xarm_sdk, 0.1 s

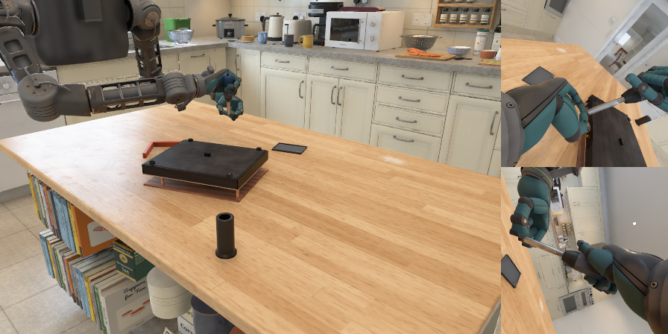R 561 232 240, 66 60 -46, -29 76 57, 0, tips 65 96 78, 21 32 76, 5 29 62, -11 31 64. L 458 262 144, 49 -78 -39, -78 -59 19, 0, tips 17 -40 106, 19 -53 107, 6 -45 63, -10 -43 56. Base. Camera 1432 -708 521, -62 69 -38, 75 67 -1
right.set_servo_cartesian([560.6, 231.6, 239.7, 128.5, 42.8, 160.3])
right.set_gripper_position(0)
right.move_thumb(65.1, 96.3, 78.3)
right.move_index(20.9, 32.4, 75.6)
right.move_middle(5.4, 28.8, 62.1)
right.move_ring(-11.0, 30.9, 64.2)
left.set_servo_cartesian([457.9, 262.5, 143.7, 153.9, -64.3, -29.3])
left.set_gripper_position(0)
left.move_thumb(17.4, -40.5, 105.5)
left.move_index(19.4, -53.0, 107.5)
left.move_middle(6.5, -45.1, 62.8)
left.move_ring(-9.9, -43.1, 55.7)
base.move(0.0, 0.0, 0.0)

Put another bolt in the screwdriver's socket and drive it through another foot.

right.set_servo_cartesian([561.6, 231.6, 239.6, 128.5, 42.7, 160.2])
right.move_thumb(64.7, 95.7, 80.0)
right.move_index(21.8, 33.0, 71.2)
right.move_middle(5.0, 32.2, 58.2)
right.move_ring(-11.0, 33.2, 59.9)
left.set_servo_cartesian([460.1, 263.1, 142.7, 154.0, -64.4, -29.3])
left.move_thumb(18.0, -45.7, 102.0)
left.move_index(20.1, -48.2, 105.1)
left.move_middle(6.5, -45.1, 63.5)
left.move_ring(-9.9, -43.3, 56.4)
